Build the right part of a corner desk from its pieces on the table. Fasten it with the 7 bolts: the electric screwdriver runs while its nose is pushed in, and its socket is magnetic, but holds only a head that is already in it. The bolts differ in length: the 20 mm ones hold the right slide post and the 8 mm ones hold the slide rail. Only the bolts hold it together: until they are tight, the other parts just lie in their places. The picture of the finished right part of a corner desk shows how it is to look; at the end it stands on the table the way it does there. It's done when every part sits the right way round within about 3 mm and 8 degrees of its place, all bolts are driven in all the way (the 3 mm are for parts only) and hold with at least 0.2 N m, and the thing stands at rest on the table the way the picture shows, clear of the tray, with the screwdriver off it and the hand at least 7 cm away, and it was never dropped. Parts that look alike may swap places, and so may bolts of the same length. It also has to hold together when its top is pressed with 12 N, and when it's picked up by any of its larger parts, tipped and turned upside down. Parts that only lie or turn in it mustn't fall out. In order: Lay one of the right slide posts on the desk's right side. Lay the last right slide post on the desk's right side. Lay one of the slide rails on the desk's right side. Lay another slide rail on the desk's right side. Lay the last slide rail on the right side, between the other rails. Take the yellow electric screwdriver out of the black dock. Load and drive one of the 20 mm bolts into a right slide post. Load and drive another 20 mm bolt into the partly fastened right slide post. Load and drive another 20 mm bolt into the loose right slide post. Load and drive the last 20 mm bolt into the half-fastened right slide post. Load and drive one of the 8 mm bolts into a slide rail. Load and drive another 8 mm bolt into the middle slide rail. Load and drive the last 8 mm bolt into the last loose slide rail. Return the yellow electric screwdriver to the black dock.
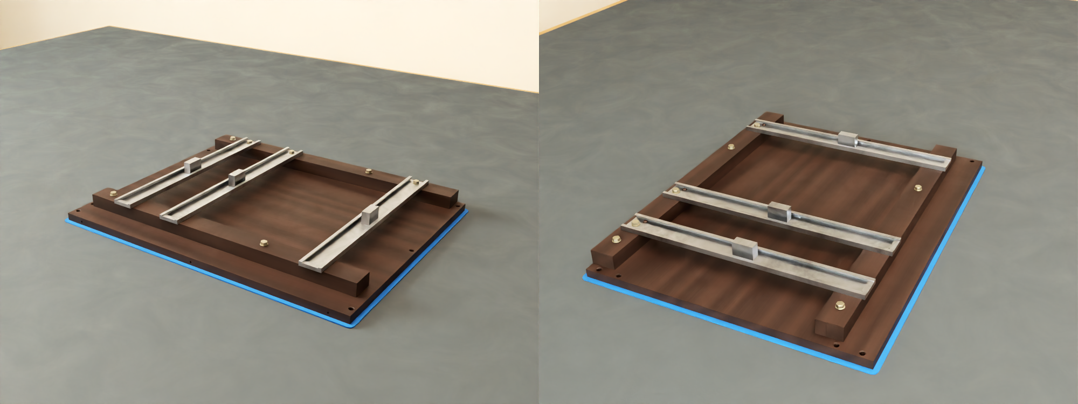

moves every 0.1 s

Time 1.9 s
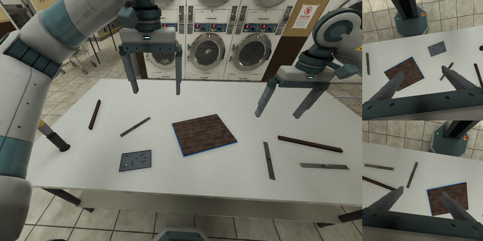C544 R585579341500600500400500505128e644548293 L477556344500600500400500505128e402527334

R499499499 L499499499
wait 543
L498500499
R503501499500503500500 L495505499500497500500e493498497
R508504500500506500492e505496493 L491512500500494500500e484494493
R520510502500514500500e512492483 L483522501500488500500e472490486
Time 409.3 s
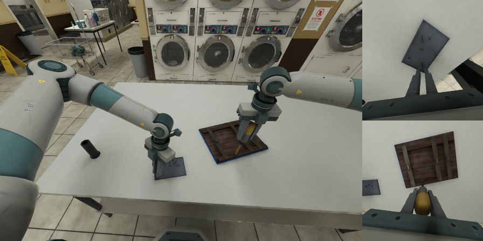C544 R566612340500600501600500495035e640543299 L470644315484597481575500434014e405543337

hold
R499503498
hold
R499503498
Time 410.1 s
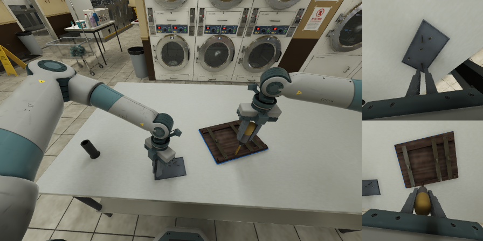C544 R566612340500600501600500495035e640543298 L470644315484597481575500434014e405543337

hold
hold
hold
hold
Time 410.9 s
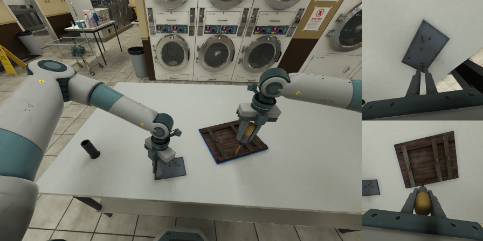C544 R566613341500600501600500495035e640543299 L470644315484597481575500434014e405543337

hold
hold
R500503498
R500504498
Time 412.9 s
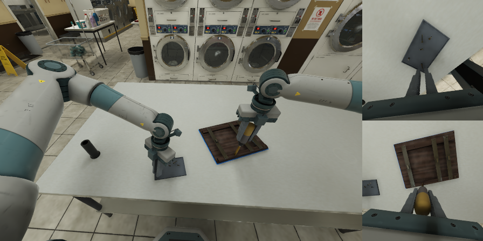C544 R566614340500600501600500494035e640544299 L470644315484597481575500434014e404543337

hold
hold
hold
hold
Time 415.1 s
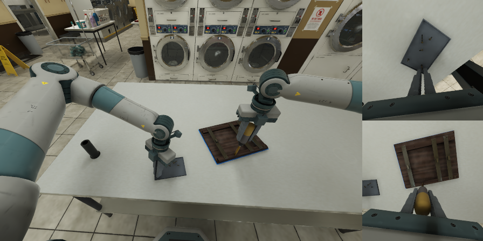C544 R566614340500600501600500495035e640544299 L470647315484597481575500434009e405545337

L501510499
L501507499
L500506499
hold
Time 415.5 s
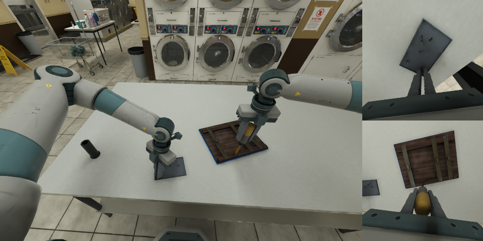C544 R566614340500600501600500495035e640544299 L470650315484597481575500434009e406547338

L499502499
hold
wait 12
L500500499500500500491
hold
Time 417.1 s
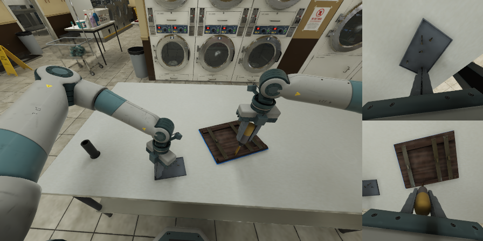C544 R566614341500600501600500494035e640544299 L471650315484597481575500434000e406547338

hold
hold
hold
hold
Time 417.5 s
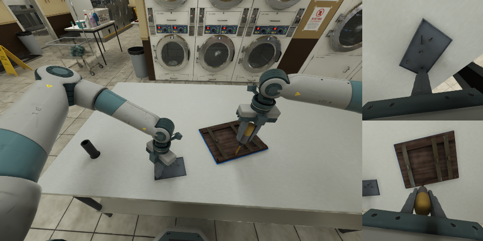C544 R566614341500600501600500494035e640544299 L471650315484597481575500434000e406547338

hold
hold
hold
hold
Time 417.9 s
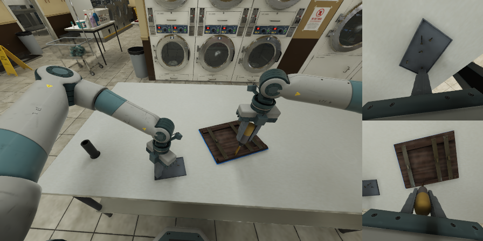C544 R566614341500600501600500494035e640544299 L471650315484597481575500434000e406547338

hold
hold
hold
L499500499
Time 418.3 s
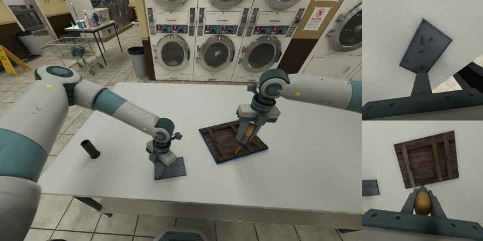C544 R566614341500600501600500494035e640544299 L471650315484597481575500434000e406548338

L498497499
L498492499500500500520
L499483499
L500476499500500500533
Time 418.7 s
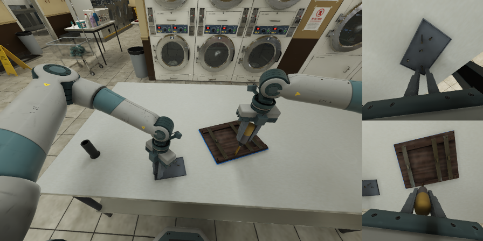C544 R566614340500600501600500494035e640544299 L470647315484597481575500434033e405546337

L501474499
L500477499
L500485499
hold
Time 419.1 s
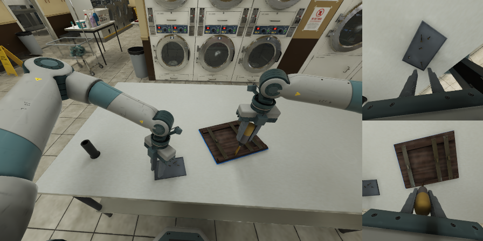C544 R566614341500600501600500494035e640544299 L470641315484597481575500434034e404541337

hold
hold
hold
hold
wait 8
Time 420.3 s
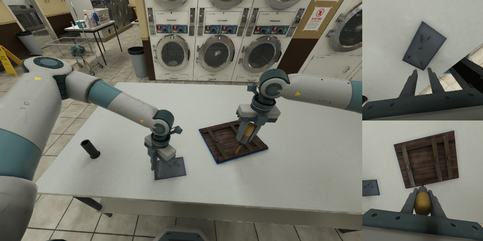C544 R566614340500600501600500494035e640544299 L471640315484597481575500434034e404541337

hold
hold
hold
hold
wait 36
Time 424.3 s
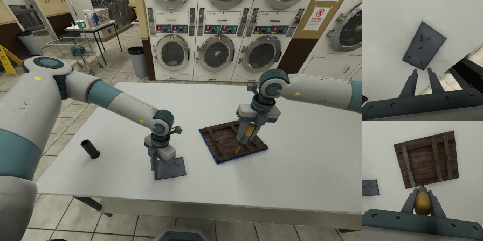C544 R566614340500600501600500494035e640544299 L471640315484597481575500434034e404541337

hold
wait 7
L499499499500500500493
L499499499500499500500
L499499500500498499492
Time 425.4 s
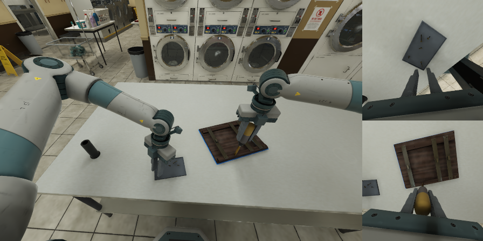C544 R566614340500600501600500494035e640544299 L470640315484597481576500435019e404541337

L499501500500497499500
L500504499501497500495
L500507499501497500500e502503501
L500508498500497500500
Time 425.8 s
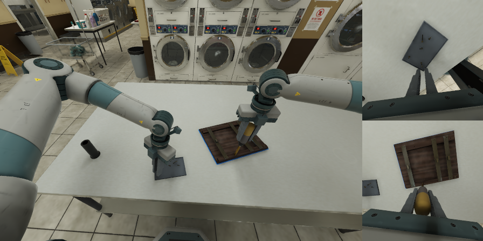C544 R566614340500600501600500494035e640544299 L471642315485597481578500437014e404542337

L499508499
L499507499
L499506499
hold
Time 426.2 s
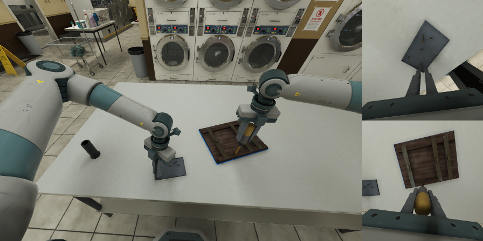C544 R566614340500600501600500494035e640544299 L470644315485597480579499438014e404543337

hold
hold
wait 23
L500500500501500500497
L500503500501500500507
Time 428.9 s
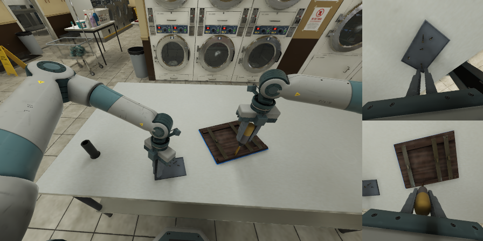C544 R566614340500600501600500494035e640544299 L471644315485597481579500438011e404544337

L500507501500500500504
L499511500
L499513500
L499512499
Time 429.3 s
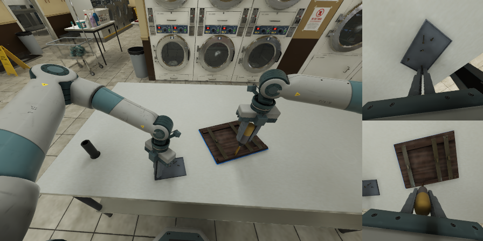C544 R566614340500600501600500494035e640544299 L470648315485597480579499438007e404546337

L499510499
L500507499
L500504500
hold
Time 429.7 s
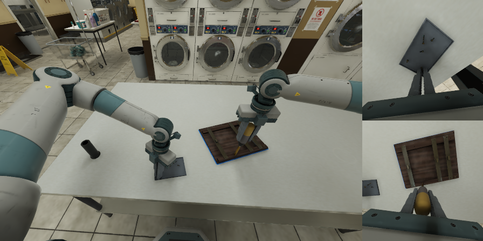C544 R566614341500600501600500494035e640544299 L471650315485597480579499438007e405548337

hold
hold
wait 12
L500501500501500500493
hold
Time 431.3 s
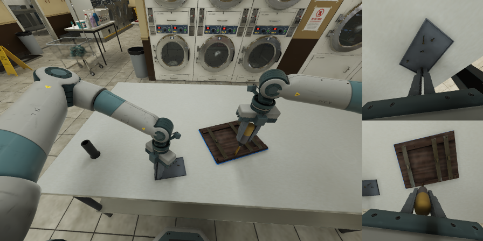C544 R566614341500600501600500494035e640544299 L471650315485597480579500438004e405548338

hold
hold
hold
hold
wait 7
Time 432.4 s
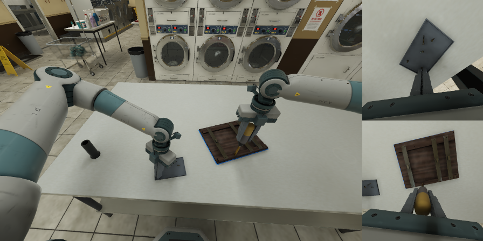C544 R566614341500600501600500494035e640544299 L471650315485597481579500438002e405548338

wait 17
R500502498 L500497499
R499501498 L500492499
R500498498 L501484502499501498500
R499495499 L501478505499503495500
R497488499 L503476513498506489500
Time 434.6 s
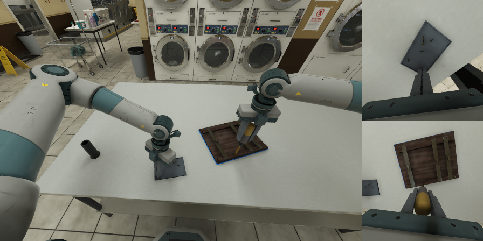C544 R566613340500600501600500494035e640544298 L471647315487597481578498438002e403546337

R494481500 L505478520497510483500e463493485
R486471503 L507482529496514477500
R477466507 L509486535497517472500
R466467514 L510488539499519469500
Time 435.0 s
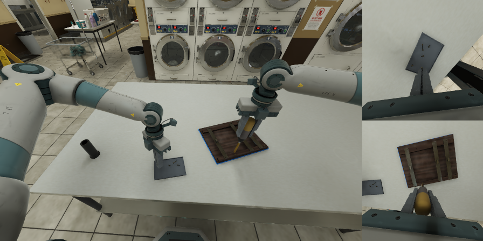C544 R563606341500600501600500494035e637540301 L473639323505597477567480428002e390544331

R456470519e462480535 L510490540501519467500
R449474523 L510489541503519467500
R446476524 L510489541504518467500
R443477524 L511488541506517467500
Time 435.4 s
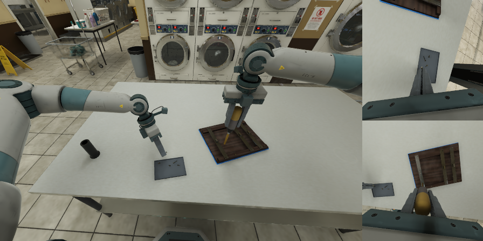C544 R548597348500600500600500494035e625534312 L477636336533591474540462416002e378553324

R441477523 L512487541508516467500
R439477523 L512486541510515466500
R439476524e440483531 L511485541512514466500e491538487
R440475524 L509485541513513466500
